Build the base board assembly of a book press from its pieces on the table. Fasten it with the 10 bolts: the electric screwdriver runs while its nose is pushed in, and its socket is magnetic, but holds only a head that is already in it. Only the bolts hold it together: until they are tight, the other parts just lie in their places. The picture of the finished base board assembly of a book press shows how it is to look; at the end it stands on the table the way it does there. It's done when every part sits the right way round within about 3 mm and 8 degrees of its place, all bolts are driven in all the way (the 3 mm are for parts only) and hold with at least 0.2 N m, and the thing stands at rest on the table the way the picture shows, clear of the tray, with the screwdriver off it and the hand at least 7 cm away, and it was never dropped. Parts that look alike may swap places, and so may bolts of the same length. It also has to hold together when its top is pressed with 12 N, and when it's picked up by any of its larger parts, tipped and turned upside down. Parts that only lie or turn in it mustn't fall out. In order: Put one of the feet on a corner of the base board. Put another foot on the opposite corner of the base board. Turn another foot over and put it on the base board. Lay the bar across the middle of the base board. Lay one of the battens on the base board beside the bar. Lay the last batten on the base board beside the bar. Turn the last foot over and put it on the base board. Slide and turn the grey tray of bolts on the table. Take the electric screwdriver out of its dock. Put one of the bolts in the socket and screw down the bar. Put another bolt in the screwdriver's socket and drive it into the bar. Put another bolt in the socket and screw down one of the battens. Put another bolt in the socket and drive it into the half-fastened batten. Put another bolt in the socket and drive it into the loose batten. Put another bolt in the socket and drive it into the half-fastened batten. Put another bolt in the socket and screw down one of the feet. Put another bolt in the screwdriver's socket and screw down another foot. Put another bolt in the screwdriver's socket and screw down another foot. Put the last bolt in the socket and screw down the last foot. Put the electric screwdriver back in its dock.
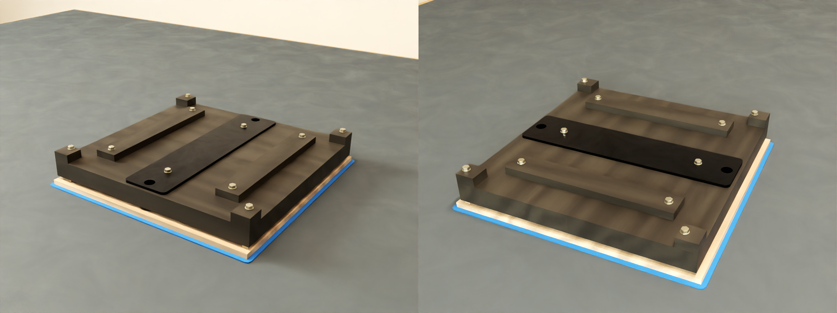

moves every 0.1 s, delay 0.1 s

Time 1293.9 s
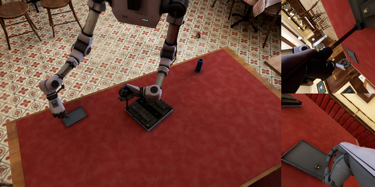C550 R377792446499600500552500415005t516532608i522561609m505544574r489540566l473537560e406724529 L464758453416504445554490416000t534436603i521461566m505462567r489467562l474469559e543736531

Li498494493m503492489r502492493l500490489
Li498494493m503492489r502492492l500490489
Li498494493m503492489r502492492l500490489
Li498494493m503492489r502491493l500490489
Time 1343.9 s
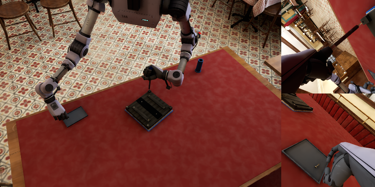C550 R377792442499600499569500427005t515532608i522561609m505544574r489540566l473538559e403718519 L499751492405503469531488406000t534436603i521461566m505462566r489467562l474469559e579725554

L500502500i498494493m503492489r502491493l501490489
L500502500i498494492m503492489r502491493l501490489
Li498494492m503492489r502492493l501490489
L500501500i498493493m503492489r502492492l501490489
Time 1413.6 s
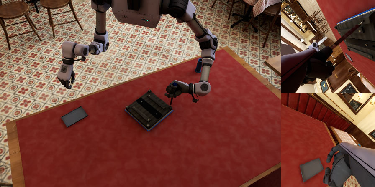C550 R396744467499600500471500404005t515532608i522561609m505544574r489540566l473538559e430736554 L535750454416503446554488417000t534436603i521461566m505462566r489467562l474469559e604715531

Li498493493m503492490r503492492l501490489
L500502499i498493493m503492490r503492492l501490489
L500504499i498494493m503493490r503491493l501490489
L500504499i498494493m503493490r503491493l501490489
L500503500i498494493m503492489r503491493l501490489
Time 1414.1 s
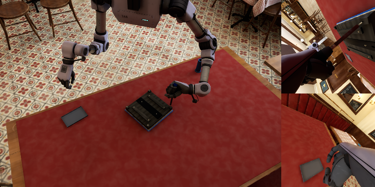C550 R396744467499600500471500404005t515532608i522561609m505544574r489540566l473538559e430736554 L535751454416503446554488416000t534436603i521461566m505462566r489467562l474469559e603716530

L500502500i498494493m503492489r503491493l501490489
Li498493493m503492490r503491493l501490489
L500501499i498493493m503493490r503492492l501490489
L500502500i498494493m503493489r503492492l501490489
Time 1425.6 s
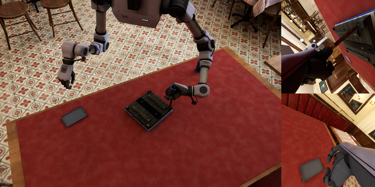C550 R396744466499600500471500404005t515532608i522561609m505544574r489540566l473538559e430736554 L535755453416504446554488416000t534436603i521461566m505462566r489467562l474469559e600718530

Li498494492m504492490r503491493l501490489
L501504501i498494492m504493490r503491493l501490489
Li498493493m504493490r503492492l501490489
Li498493493m504492489r503492492l501490489
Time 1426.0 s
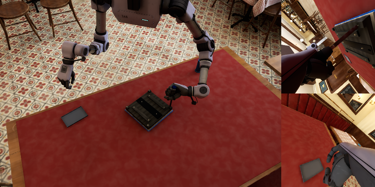C550 R396744466499600500471500404005t515532608i522561609m505544574r489540566l473538559e430736554 L535756453416504446554488416000t534436603i521461566m505462566r489467562l474469559e600718530

Li498493493m504492489r503491493l501490489
L500504501i498493493m504492490r503491493l501490489
Li498493493m504493490r503491493l501490489
Li498493493m504493490r503491493l501490489
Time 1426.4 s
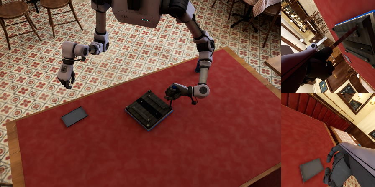C550 R396744466499600500471500404005t515532608i522561609m505544574r489540566l473538559e430736554 L535756453416504446554488416000t534436603i521461566m505462566r489467562l474469559e600719530

Li498494493m504493489r503491493l501490489
Li498494492m504492489r503491493l501490489
Li498494492m504492490r503492492l501490489
L501504501i498493493m504492490r503492492l501490489
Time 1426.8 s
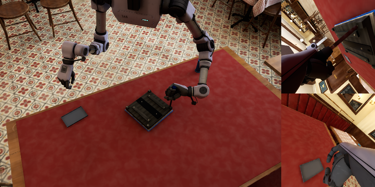C550 R396744466499600500471500404005t515532608i522561609m505544574r489540566l473538559e430736554 L535756453416504446554488416000t534436603i521461566m505462566r489467562l474469559e600719530

Li498493493m504492490r503491493l501490489
Li498493493m504493490r503491493l501490489
Li498493493m504493489r503491493l501490489
Li498493493m504493489r503491493l501490489
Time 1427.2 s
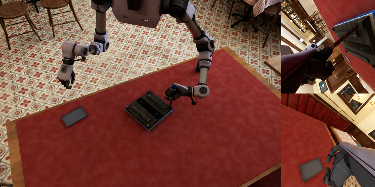C550 R396744466499600500471500404005t515532608i522561609m505544574r489540566l473538559e430736554 L535756453416504446554488416000t534436603i521461566m505462566r489467562l474469559e600719530

Lt500499499i498494493m504492489r503491493l501490489
L500504501i498494492m504492490r503491493l501490489
Li498494492m504492490r503492492l501490489
Li498493493m504492490r503492492l501490489
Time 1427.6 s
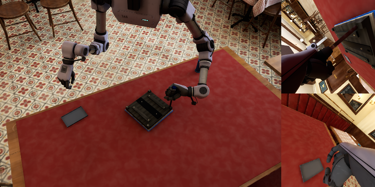C550 R396744466499600500471500404005t515532608i522561609m505544574r489540566l473538559e430736554 L535757453416504446554488416000t535436603i521461566m505462566r489467562l474469559e600719530

L501503501i498493493m504492490r503491493l501490489
Li498493493m504492490r503491493l501490489
Li498493493m504493490r503491493l501490489
L501504501i498493493m504493489r503491493l501490489
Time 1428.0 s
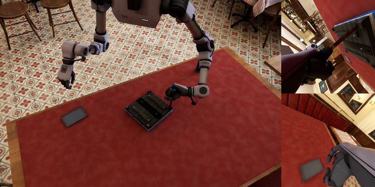C550 R396744466499600500471500404005t515532608i522561609m505544574r489540566l473538559e430736554 L535757453416504446554488416000t535436603i521461566m505461566r489467562l474469559e600719530

Li498493493m504493489r503491493l501490489
Li498494493m504493489r503491493l501490489
Li498494493m504492490r503492492l501490489
Li498494492m504492490r503492492l501490489
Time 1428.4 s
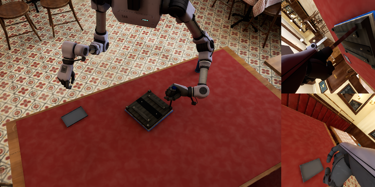C550 R396744466499600500471500404005t515532608i522561609m505544574r489540566l473538559e430736554 L535757453416504446554488416000t535436603i521461566m505462566r489467562l474469559e600719530

Li498494492m504492490r503491492l501490489
Li498493493m504493490r503491493l501490490
Li498493493m504493490r503491493l501490490
Li498493493m504492489r503491493l501490489
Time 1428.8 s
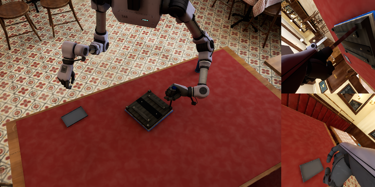C550 R396744466499600500471500404005t515532608i522561609m505544574r489540566l473538559e430736554 L535757453416504446554488416000t535436603i521461566m505462566r489467562l474469559e600719530

L500504501i498494493m504493489r503491493l501490489
Li498494493m504493489r503491493l501490489
Li498494493m504493490r503492492l501490489
Li498494493m504492490r503492492l501490489
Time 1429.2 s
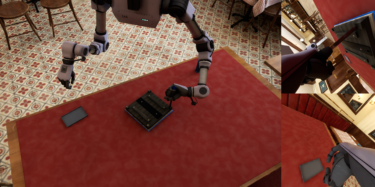C550 R396744466499600500471500404005t515532608i522561609m505544574r489540566l473538559e430736554 L535757453416504446554488416000t535436603i521461566m505462566r489467562l474469559e599719530

Li498494493m504492490r503492492l501490489
Li498494493m504493489r503491493l501490489
Li498494493m504493489r503491493l501490489
L501503501i498494493m504493489r503491493l501490489
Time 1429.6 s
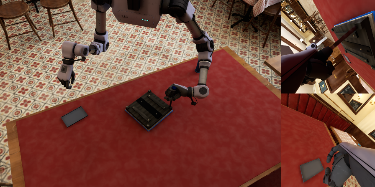C550 R396744466499600500471500404005t515532608i522561609m505544574r489540566l473538559e430736554 L534757453416504446554488416000t535436603i521461566m505461566r489467562l474469559e599719530

Li498494492m504492489r503491493l501490489
Li498494492m504492490r503491493l501490489
Li498493493m504492490r503492492l501490489
Li498493493m504493490r503492492l501490489
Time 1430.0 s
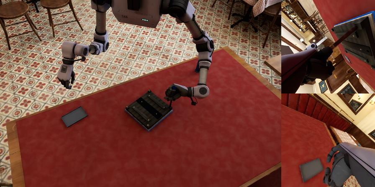C550 R396744466499600500471500404005t515532608i522561609m505544574r489540566l473538559e430736554 L535757453416504446554488416000t535436603i521461566m505462566r489467562l474469559e599719530

L501504501i498493493m504493489r503492492l501490489
Li498494493m504493489r503491493l501490489
Li498494493m504493489r503491493l501490489
Li498493493m504492490r503491493l501490489
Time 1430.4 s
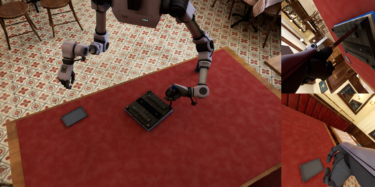C550 R396744466499600500471500404005t515532608i522561609m505544574r489540566l473538559e430736554 L535757453416504446554488416000t535436603i521461566m505462566r489467562l474469559e599719530

Li498494492m504492490r503491493l501490489
Li498494492m504492490r503491493l501490489
Li498494493m504492490r503491493l501490489
Li498493493m504492490r503491493l501490489
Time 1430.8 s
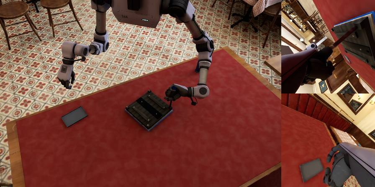C550 R396744466499600500471500404005t515532608i522561609m505544574r489540566l473538559e430736554 L535757453416504445554488417000t535436603i521461566m505462566r489467562l474469559e599719530

Li498493493m504492490r503491493l501490489
Li498493493m504492490r503491493l501490489
Li498494493m504492490r503491493l501490489
Li498494492m504492490r503491493l501490489
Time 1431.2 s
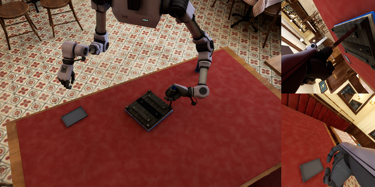C550 R396744466499600500471500404005t515532608i522561609m505544574r489540566l473538559e430736554 L535757453416504445554488417000t535436603i521461566m505461566r489467562l474469559e599719530

Li498494492m504492490r503491493l501490489
Li498494492m504493490r503491493l501490489
Li498493493m504493490r503491492l501490489
Li498493493m504492490r503492492l501490489
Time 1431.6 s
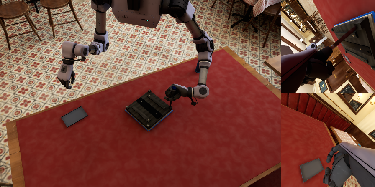C550 R396744466499600500471500404005t515532608i522561609m505544574r489540566l473538559e430736554 L535757453416504446554488416000t535436603i521461566m505461566r489467562l474469559e599719530

Li498493493m504492490r503491492l501490489
Li498494493m504493490r503491493l501490489
Li498494492m504493490r503491493l501490489
Li498494492m504493490r503491493l501490489
Li498494493m504492489r503491493l501490489
Li498493493m504492489r503491493l501490489
Li498493493m504493489r503491493l501490489
Li498493493m504493490r503491493l501490489
Li498494493m504492490r503491492l501490489
Li498494492m504492490r503492492l501490489
Li498494492m504492490r503492492l501490489
Li498494493m504493489r503491493l501490489
Li498493493m504493489r503491493l501490490
Li498493493m504492490r503491493l501490490
Li498493493m504492490r503491493l501490489
Li498494492m504492490r503491493l501490489
Li498494492m504493489r503492493l501490489
Li498494492m504493489r503492492l501490489
Li498494493m504493489r503492492l501490489
Li498493493m504493489r503491493l501490489
Li498493493m504492489r503491493l501490489
Li498494493m504492490r503491493l501490489
Li498494492m504493490r503492492l501490489
Li498494492m504493489r503492492l501490489
Li498494492m504493489r503491492l501490489
Li498493493m504492489r503491493l501490489
Li498493493m504492490r503491493l501490489
Li498493493m504492490r503491493l501490489
Li498494492m504493490r503491493l501490489
Li498494492m504493489r503492493l501490489
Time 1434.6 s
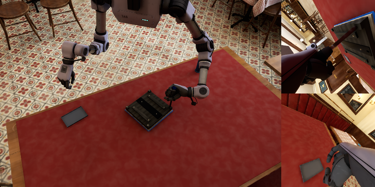C550 R396744466499600500471500404005t515532608i522561609m505544574r489540566l473538559e430736554 L535757453416504446554488416000t535436603i521461566m505462566r489467562l474469559e599719530

Li498494492m504493489r503492492l501490489
Li498494493m504493489r503492492l501490489
Li498493493m504492489r503491493l501490489
Li498493493m504492490r503491493l501490489
Li498494493m504492490r503491493l501490489
Li498494492m504493489r503492492l501490489
Li498494492m504493489r503492492l501490489
Li498494492m504493489r503491492l501490488
Li498493493m504492489r503491493l501490488
Li498493493m504492490r503491493l501490489
Li498493493m504492490r503491493l501490489
Li498494492m504492490r503491493l501490489
Li498494492m504493489r503491493l501490489
Li498494492m504493489r503491493l501490489
Li498493493m504493489r503491493l501490489
Li498493493m504492490r503491492l501490489
Li498493493m504492490r503492492l501490489
Li498494493m504492490r503492492l501490489
Li498494492m504493490r503491493l501490489
Li498494492m504493490r503491493l501490489
Li498494493m504492490r503491493l501490489
Li498493493m504492489r503491493l501490489
Li498493493m504493489r503491493l501490489
Li498493493m504493489r503491493l501490489
Li498494492m504492490r503491493l501490489
Li498494492m504492490r503492492l501490489
Li498494492m504492490r503492492l501490489
Li498493493m504493490r503491492l501490489
Li498493493m504493490r503491493l501490489
Li498493493m504492490r503491493l501490489
Li498493493m504492489r503491493l501490489
Li498494492m504493489r503491493l501490489
Li498494492m504493489r503491493l501490489
Li498494492m504492490r503491493l501490489
Li498493493m504492490r503491493l501490489
Li498493493m504492490r503491492l501490489
Li498493493m504493490r503492492l501490489
L500502501i498494493m504493489r503492492l501490489
L500497501i498494492m504493489r503491493l501490489
L501492501i498494493m504492490r503491493l501490489
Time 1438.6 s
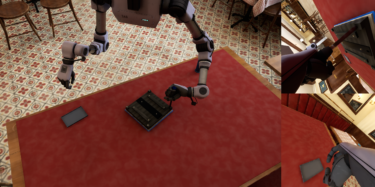C550 R396744466499600500471500404005t515532608i522561609m505544574r489540566l473538559e430736554 L535757453416504446554488416000t535436603i521461566m505462566r489467562l474469559e599719530

L501488501i498493493m504492490r503491493l501490489
L501481500i498493493m504492490r503491493l501490489
L501472499i498493493m504492490r503491493l501490489
L502464497i498493493m504493490r503491493l501490489
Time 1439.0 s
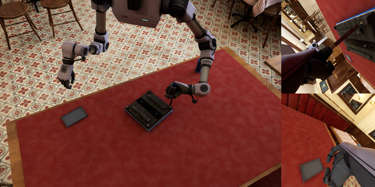C550 R396744467499600500471500404005t515532608i522561609m505544574r489540566l473538559e430736554 L535752453416503446554488417000t535436603i521461566m505461566r489467562l474469559e603716530

L505459490i498493493m504493489r503491492l501490489
L508456484i498493493m504493489r503492492l501490489
L509458481500500499500i498493493m504492490r503492492l501490489
L509467482i498494493m504492490r503491493l501490489
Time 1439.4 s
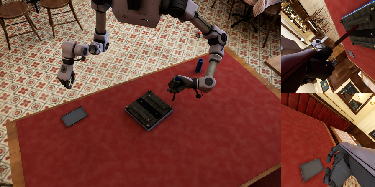C550 R396744466500600500471500404005t515532608i522561609m505544574r489540566l473538559e430736554 L537732448416504446553488416000t535436603i521461566m505462566r489467562l474469559e615705526

L507476486i498494492m504492490r503491493l501490489
L504486492i498494492m504492490r503491493l501490489
L501494497i498493493m504493490r503491493l501490489
L500498499i498493493m504493490r503491493l501490489
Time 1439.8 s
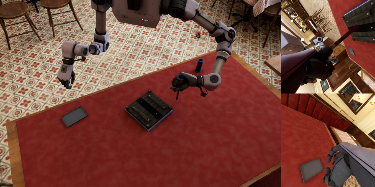C550 R396744466499600500471500404005t515532608i522561609m505544574r489540566l473538559e430736554 L540723443416504446553487416000t535436603i521461566m505461566r489467562l474469559e622694519

Li498493493m504492490r503491493l501490489
Li498493493m504492490r503492492l501490489
Li498493493m504493490r503492492l501490489
Li498493493m504493489r503491492l501490489 B499500501
Li498494493m504493489r503491493l501490489 B491501508
Li498494492m504492490r503491493l501490489 B478502521
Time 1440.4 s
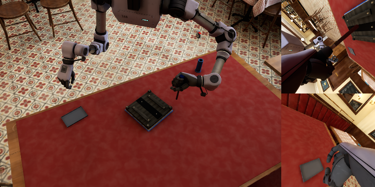C550 R396744466499600500471500404005t515532608i522561609m505544574r489540566l473538559e430736554 L540723443416504446554487417000t535436603i521461566m505462566r489467562l474469559e622694519

Li498494492m504492490r503491493l501490489 B462503535
Li498493493m504492490r503491493l501490489 B451504545
Li498493493m504493490r503491493l501490489 B446504550
Li498493493m504493490r503491493l501490489 B446504550
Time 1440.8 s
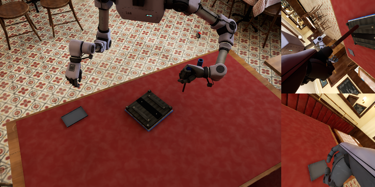C550 R409744471499600500480500402005t515532608i522561609m505544574r489540566l473538559e436736561 L555723461422504438561487422000t535436603i521461566m505461566r489467562l474469559e629694544

Li498493493m504493490r503492492l501490489 B451503545
Li498493493m504492490r503492492l501490489 B464503534
Li498493493m504492490r503492492l501490489 B478502521
Li498493493m504493490r503491493l501490489 B491501509
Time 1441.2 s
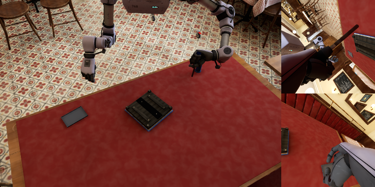C550 R428745481499600500493500400005t515532608i522561609m505544574r489540566l473538559e442736572 L574723491431504428571488431000t535436603i521461566m505462566r489467562l474469559e636694582

Li498494493m504493490r503491493l501490489 B489504511
Li498494492m504493490r503491493l501490489 B476509524
Li498494492m504492489r503491493l501490489 B461513539
Li498494493m504492489r503491493l501490489 B451516548
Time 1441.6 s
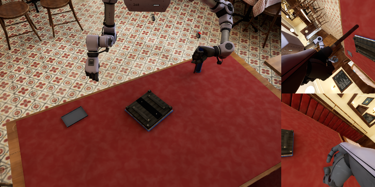C550 R432744480499600499497499400005t515532608i522561609m505544574r489540566l473538559e445736576 L577723496433503426574487433000t535436603i521461566m505462566r489467562l474469559e639694595

Li498493493m504493490r503491493l501490489 B446517551
Li498493493m504493490r503492492l501490489 B448516549
Li498493493m504493489r503492492l501490489 B457514541
Li498493493m504493489r503492492l501490489 B470510530
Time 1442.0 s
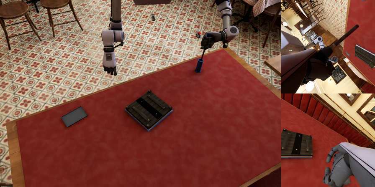C550 R459745496499600500513500401005t515532608i522561609m505544574r489540566l473538559e455736589 L600723534446504416583487446000t535436603i521461566m505462566r489467562l474469559e643694636

Li498493493m504492490r503491493l501490489 B484505516
Li498493493m504492490r503491493l501490489
Li498494493m504492490r503491493l501490489
Li498494492m504493490r503491493l501490489
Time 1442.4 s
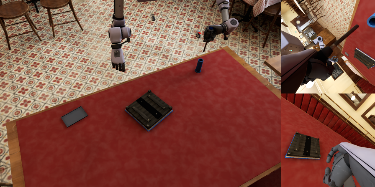C550 R468745502499600500519500402005t515532608i522561609m505544574r489540566l473538559e458736594 L606723548451504413586488451000t535436603i521461566m505461566r489467562l474469559e644694653

Li498494492m504493490r503491493l501490489
Li498493493m504492490r503491493l501490489
Li498493493m504492490r503492492l501490489
Li498493493m504493490r503492492l501490489
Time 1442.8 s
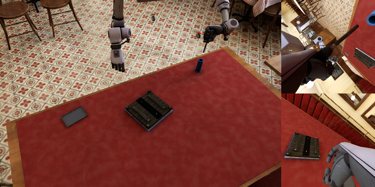C550 R468744501499600500518500402005t515532608i522561609m505544574r489540566l473538559e458736594 L606723547451504413586487451000t535436603i521461566m505461566r489467562l474469559e643694652

Li498493493m504493489r503492492l501490489
Li498493493m504493490r503491493l501490489
Li498493493m504493490r503491493l501490489
Li498494492m504492490r503491493l501490489
L500500500i498494492m504492490r503491493l501490489
L500505501i498494492m504493490r503491493l501490489
L501510501i498493493m504493489r503492493l501490489
L500515501i498493493m504493489r503492492l501490489
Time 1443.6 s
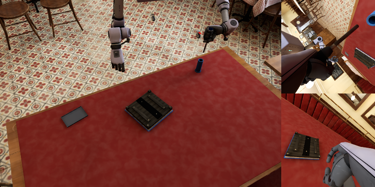C550 R468744501500600500518500402005t515532608i522561609m505544574r489540566l473538559e458736594 L606724547451504413586487451000t535436603i521461566m505461566r489467562l474469559e643695652

L500516501i498493493m504493489r503492492l501490489
L500515501i498493493m504492490r503491493l501490489
L501511501i498493493m504492490r503491493l501490489
L501505500i498493493m504492490r503491493l501490489
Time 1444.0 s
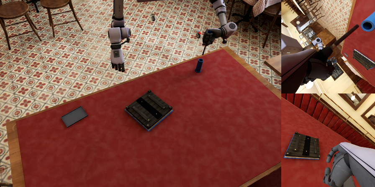C550 R468744501499600500518500402005t515532608i522561609m505544574r489540566l473538559e458736594 L606731548451504413586488451000t535436603i521461566m505462566r489467562l474469559e638702652

L500501500i498493493m504493490r503491493l501490489
Li498494493m504493490r503492493l501490489
Li498494492m504493490r503492492l501490489
Li498494492m504492490r503492492l501490489
Li498494493m504492490r503491493l501490489
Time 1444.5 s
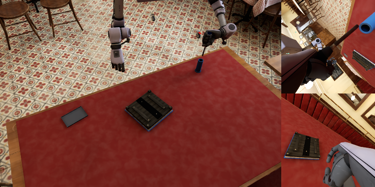C550 R468744501499600500518500402005t515532608i522561609m505544574r489540566l473538559e458736594 L606732548451504413586487451000t535436603i521461566m505461566r489467562l474469559e637703652

Li498493493m504493490r503491493l501490489
Li498493493m504493490r503491493l501490489
Li498493493m504493490r503492493l501490489
Li498493493m504493490r503492492l501490489
Li498493493m504493489r503491492l501490489
Li498493493m504493489r503491493l501490489
Li498494492m504492490r503491493l501490489
Li498494492m504492490r503491493l501490489
Li498494492m504492490r503491493l501490489
Li498493493m504493490r503492493l501490489
Li498493493m504493490r503492492l501490489
Li498493493m504493490r503492492l501490489
Li498493493m504493490r503491493l501490489
Li498493493m504492490r503491493l501490489
Li498493493m504492490r503491493l501490489
L500500499i498494493m504493490r503492493l501490489
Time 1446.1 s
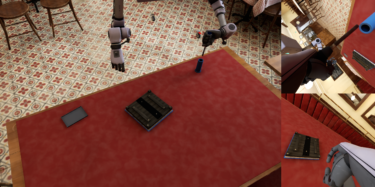C550 R468744501499600500518500402005t515532608i522561609m505544574r489540566l473538559e458736594 L606732548451504413586487451000t535436603i521460566m505461566r489467562l474469559e637703652

L498502493i498494492m504493489r503492492l501490489
L496506488i498494492m504493489r503491492l501490489
L496516487500499501500i498493493m504493490r503491493l501490489
L497526491i498493493m504492490r503491493l501490489
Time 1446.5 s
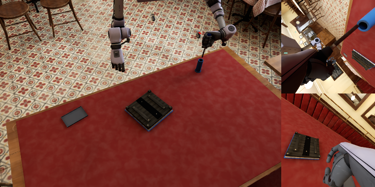C550 R468744501499600500518500402005t515532608i522561609m505544574r489540566l473538559e458736594 L605734545451503413586487451000t535436603i521461566m505462566r489467562l474469559e634707649

L498533496501500500500i498493493m504492490r503491493l501490489
L499534499i498493493m504492490r503491493l501490489
L500533499i498494493m504493490r503492492l501490489
L500530500i498494492m504493490r503492492l501490489
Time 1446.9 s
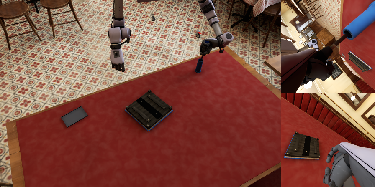C550 R468744501499600500518500402005t515532608i522561609m505544574r489540566l473538559e458736594 L604748543451502413587488452000t535436603i521460566m505461566r489467562l474469559e625718644

L500523500i498494492m504493490r503492492l501490489
L500518500i498494492m504493490r503491493l501490489
L501514499i498493493m504493490r503491493l501490489
L501512500i498493493m504493490r503491493l501490489
